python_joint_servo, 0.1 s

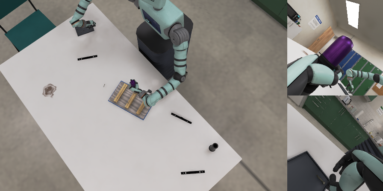R joints 69 74 -93 72 -103 116 -21, 382 -460 32, -8 2 -100, -97 21 8, 2, tips 14 29 91, 15 50 92, 5 37 62. L joints 25 32 -2 79 160 -96 30, 461 193 181, -51 -85 12, -86 50 -14, 0, tips 31 -52 87, 16 -28 62, 5 -27 62. Torso joints 220. Base. Camera 833 875 1909, -19 -29 -94, -76 65 -5
right.servo_j([1.209, 1.288, -1.616, 1.253, -1.789, 2.021, -0.363])
right.gripper.move(0.002)
right.move_thumb(0.014, 0.029, 0.091)
right.move_index(0.015, 0.050, 0.092)
right.move_middle(0.005, 0.037, 0.062)
left.servo_j([0.440, 0.564, -0.031, 1.375, 2.799, -1.674, 0.523])
left.gripper.move(0.000)
left.move_thumb(0.031, -0.052, 0.087)
left.move_index(0.016, -0.028, 0.062)
left.move_middle(0.005, -0.027, 0.062)
torso.move(0.220)
base.move(0.000, 0.000, 0.000)

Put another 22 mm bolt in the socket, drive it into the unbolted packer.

right.servo_j([1.211, 1.288, -1.616, 1.253, -1.790, 2.023, -0.364])
left.servo_j([0.439, 0.558, -0.032, 1.366, 2.810, -1.680, 0.523])
left.move_thumb(0.028, -0.063, 0.080)
left.move_index(0.017, -0.038, 0.041)
left.move_middle(0.004, -0.037, 0.047)
